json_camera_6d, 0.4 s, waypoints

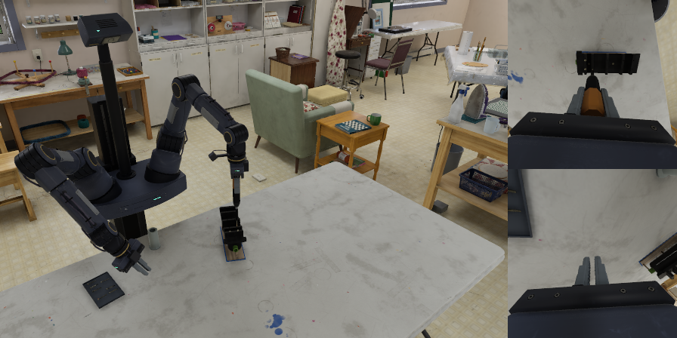R -396 373 1380, 49 70 52, 41 -71 57, 8. L -66 72 1443, -1 87 50, -11 -50 86, 28. Base. Camera 1081, 1 -87 -50
{"right": {"position": [-0.396, 0.373, 1.380], "rotation": [-0.767, 0.065, 0.639, 0.411, -0.714, 0.566], "gripper": 0.008}, "left": {"position": [-0.066, 0.072, 1.443], "rotation": [-0.994, 0.042, -0.098, -0.106, -0.496, 0.862], "gripper": 0.028}, "base": [0.000, 0.000, 0.000]}

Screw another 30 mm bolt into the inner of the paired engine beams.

{"right": {"position": [-0.435, 0.387, 1.376], "rotation": [-0.949, 0.244, 0.198, 0.027, -0.565, 0.824], "gripper": 0.009}, "left": {"position": [-0.066, 0.071, 1.442], "rotation": [-0.994, 0.043, -0.100, -0.108, -0.495, 0.862], "gripper": 0.000}, "base": [0.000, 0.000, 0.000]}
